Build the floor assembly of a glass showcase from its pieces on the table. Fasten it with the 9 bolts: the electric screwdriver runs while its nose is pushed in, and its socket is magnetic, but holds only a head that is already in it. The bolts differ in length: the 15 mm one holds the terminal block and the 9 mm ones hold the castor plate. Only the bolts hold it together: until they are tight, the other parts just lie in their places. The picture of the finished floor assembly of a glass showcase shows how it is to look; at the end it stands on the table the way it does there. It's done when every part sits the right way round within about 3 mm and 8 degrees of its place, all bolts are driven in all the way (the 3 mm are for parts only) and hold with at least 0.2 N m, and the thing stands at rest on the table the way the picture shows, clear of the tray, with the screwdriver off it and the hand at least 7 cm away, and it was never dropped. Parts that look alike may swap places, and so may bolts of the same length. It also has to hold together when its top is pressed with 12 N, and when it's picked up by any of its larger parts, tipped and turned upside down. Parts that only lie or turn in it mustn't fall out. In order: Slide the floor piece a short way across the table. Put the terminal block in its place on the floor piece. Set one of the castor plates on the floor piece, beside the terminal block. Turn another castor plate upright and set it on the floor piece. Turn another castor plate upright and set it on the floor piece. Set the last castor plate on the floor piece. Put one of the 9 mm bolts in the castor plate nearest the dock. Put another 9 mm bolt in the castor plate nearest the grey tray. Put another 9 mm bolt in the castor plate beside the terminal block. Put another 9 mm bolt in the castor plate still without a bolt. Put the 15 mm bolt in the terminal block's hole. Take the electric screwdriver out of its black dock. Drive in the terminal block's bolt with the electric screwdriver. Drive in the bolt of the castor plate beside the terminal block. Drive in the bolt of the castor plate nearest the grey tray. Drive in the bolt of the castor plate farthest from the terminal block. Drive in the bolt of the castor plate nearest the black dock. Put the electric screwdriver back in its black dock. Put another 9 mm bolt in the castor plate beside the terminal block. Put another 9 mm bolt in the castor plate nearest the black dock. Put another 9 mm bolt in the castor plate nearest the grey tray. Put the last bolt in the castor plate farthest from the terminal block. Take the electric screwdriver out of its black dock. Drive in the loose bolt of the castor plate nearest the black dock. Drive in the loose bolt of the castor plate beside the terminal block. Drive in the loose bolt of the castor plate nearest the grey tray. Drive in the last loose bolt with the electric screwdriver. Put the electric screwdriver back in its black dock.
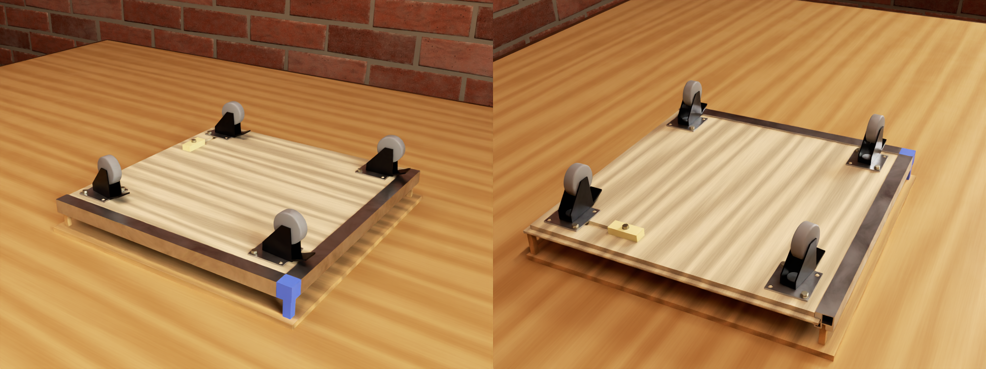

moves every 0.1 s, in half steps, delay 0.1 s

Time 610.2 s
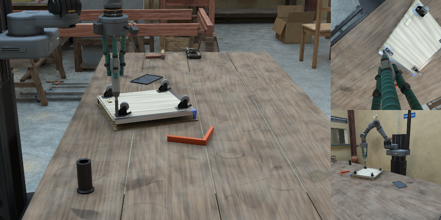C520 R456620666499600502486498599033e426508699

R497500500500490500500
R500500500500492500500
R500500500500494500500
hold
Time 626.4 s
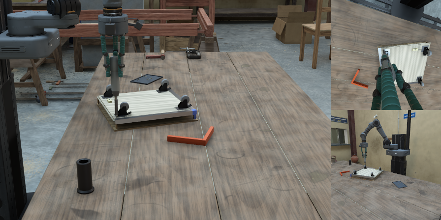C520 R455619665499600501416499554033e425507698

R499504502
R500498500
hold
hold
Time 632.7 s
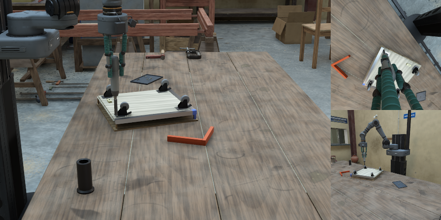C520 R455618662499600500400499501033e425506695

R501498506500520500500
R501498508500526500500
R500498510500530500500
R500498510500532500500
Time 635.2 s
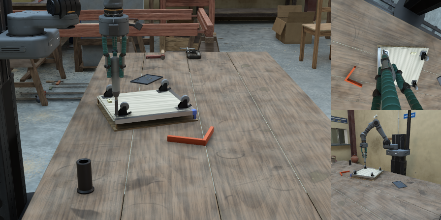C520 R456620666499600501409498541033e426507697

R503500500500488500500
R502500501500488500500
R500500503500488500500
R497500503500488500500
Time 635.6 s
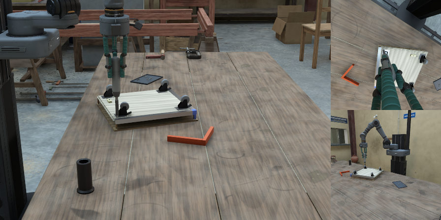C520 R456620666499600501406498533033e426507697

R497500503500488500500
R499500502502488501500
R497500500502488501500
R498500499500488500500
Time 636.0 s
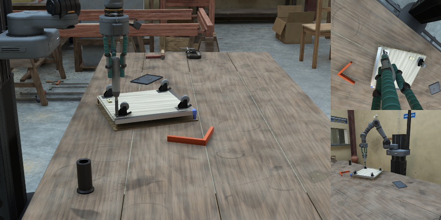C520 R456620666498600501403498524033e426507698

R498498499500488500500
R498498499500488500500
R500500497500488500500
R501500498500488500500
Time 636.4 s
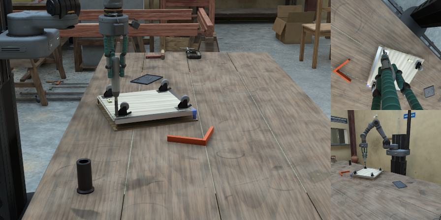C520 R455620666499600501401499515033e426507697

R501500498500488500500
R503498500500488500500
R503500500500488500500
R502500501500488500500
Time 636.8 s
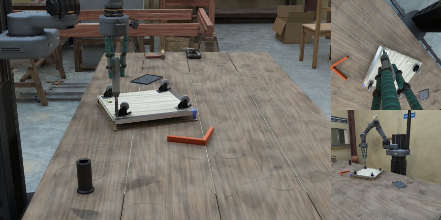C520 R456620665499600501400499505033e426507697

R500498503500488500500
R499498502500488500500
R497498500500488500500
R498500499500490500500
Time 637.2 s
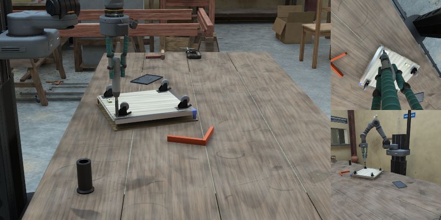C520 R456620666498600500400499496033e426507697

R500500500500490500500
R500498500500492500500
hold
hold
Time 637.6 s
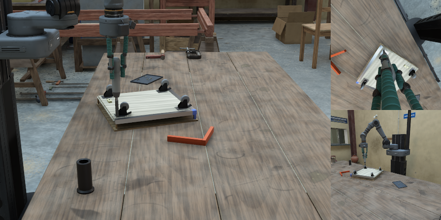C520 R456620666499600500401499489033e426506697

hold
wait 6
R500496500
R500494500
R500490500
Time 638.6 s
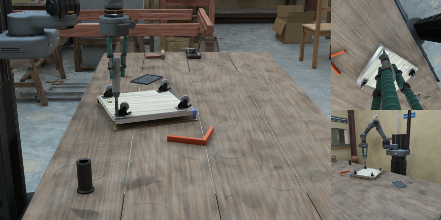C520 R456620666499600500401499489033e426506697

R499486502
R499482502
R499472502
R500462503
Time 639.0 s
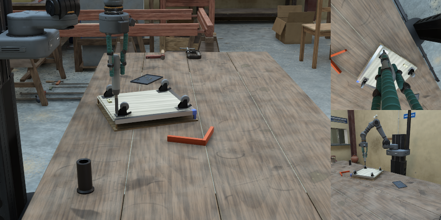C520 R456618666499600500401499489033e425505698

R502460510498508499500
R503462518496516499500
R502466530493526496500
R501470540489536494500
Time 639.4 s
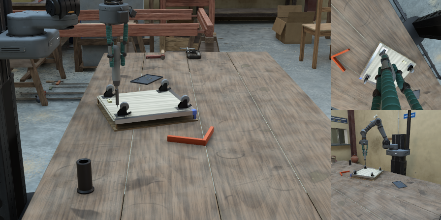C520 R456609668499600499400499495033e421503703

R501484550489544494500
R501500552488548493500
R503514547489544491500
R504522537494534492500
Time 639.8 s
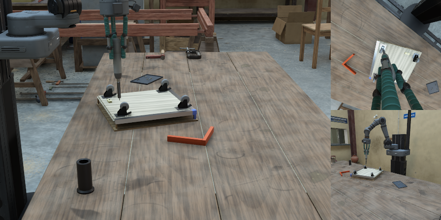C520 R456606678503599490404506527033e416500717

R502528523497524495500
R500534510497516497500
R500532503498508499500
R503526500
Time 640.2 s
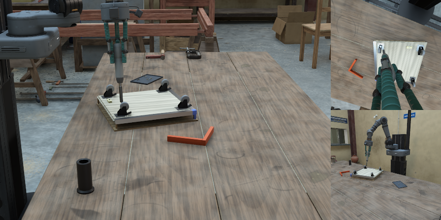C520 R457613683504599484412511546033e418501722

R501518498
R501510498
R500502500
hold
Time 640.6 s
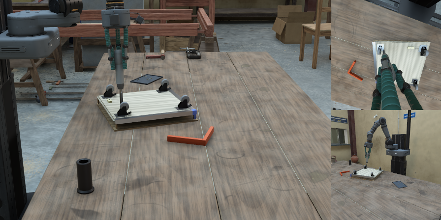C520 R457618683504599484412511546033e421502720

hold
hold
hold
hold
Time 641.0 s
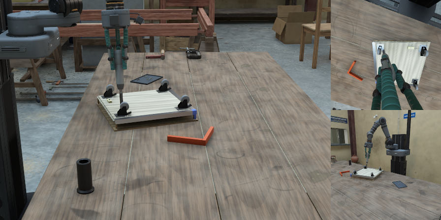C520 R457618683505599484412511546033e421502720

hold
hold
hold
hold
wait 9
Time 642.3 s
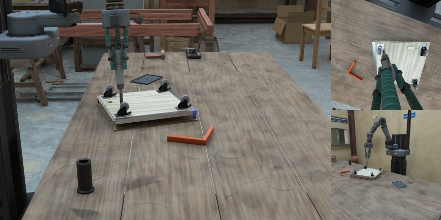C520 R457618683505599484412511546033e421502720

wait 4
R503500497
R505504494
R508506494
R504504495
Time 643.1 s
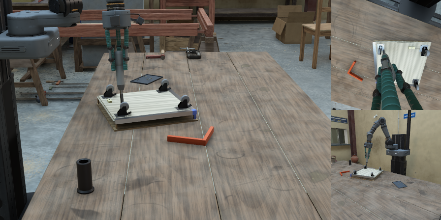C520 R458619682504599484412511546033e422503719

hold
R498500499
R500500500
R499500502
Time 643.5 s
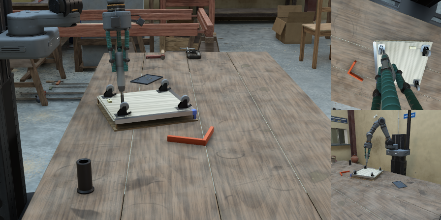C520 R458619682505599484412512546033e423503718

R500500503
R499500504
hold
R497500503
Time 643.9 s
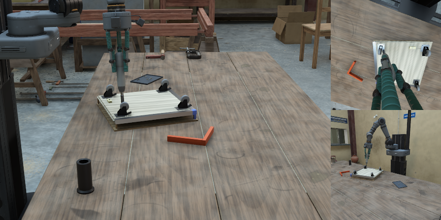C520 R458620682504599484412511546033e423503718

R500500497504500501500
R503498490509500502500
R505498481513500506500
R506498477516500505500
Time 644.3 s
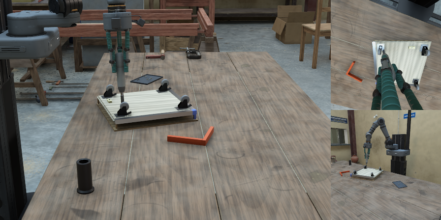C520 R459620681503599488412508547033e424503716

R508500478515500504500
R508500478513500503500
R505498484510500503500
R502498491
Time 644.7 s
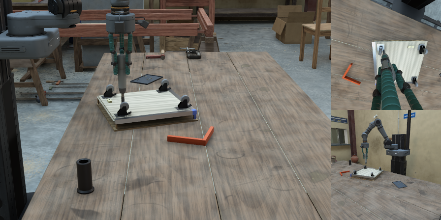C520 R460620676499600500412499547033e428506706

hold
R499498502
hold
hold
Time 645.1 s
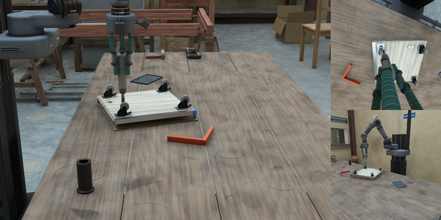C520 R461620675499600500412499547033e428507704

hold
R500500500
R500502500
R500506500
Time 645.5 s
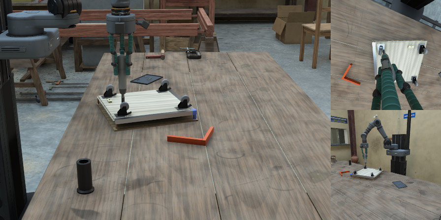C520 R461620675499600500412499547033e428507704

R500508500
R500508500
hold
R500506500
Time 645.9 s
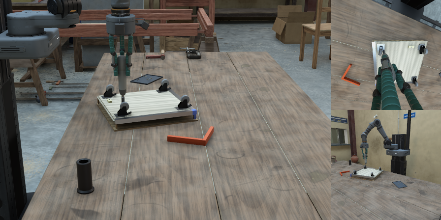C520 R461621675499600500412499547033e429507704

hold
R500506500
R500508500
hold
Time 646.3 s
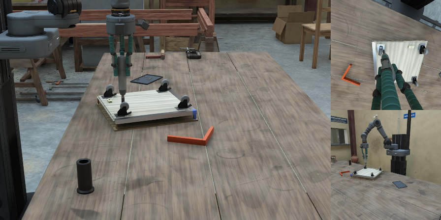C520 R461621675499600500412499547033e429507703

hold
hold
hold
hold
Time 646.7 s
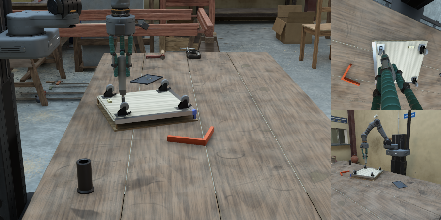C520 R461621675499600500412499547033e429507703

R500508500
hold
hold
hold
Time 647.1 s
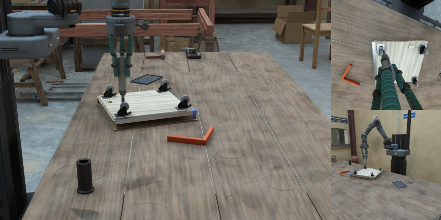C520 R461622675499600500412499547033e429507703

hold
hold
hold
R500508500
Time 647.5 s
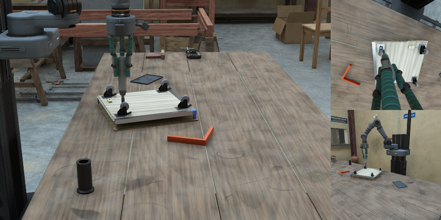C520 R461622675499600500412499547033e429507703

hold
hold
hold
hold
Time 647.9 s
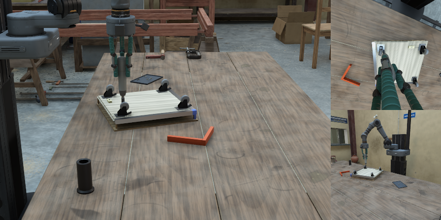C520 R460622675499600500412499547033e429507703

hold
R501508498
hold
hold
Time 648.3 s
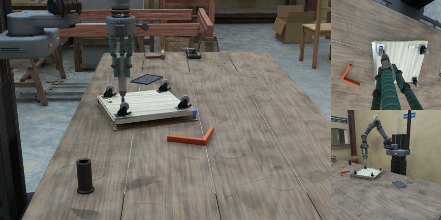C520 R461622675499600501412499547033e429507703

R500506500
hold
hold
R500508500
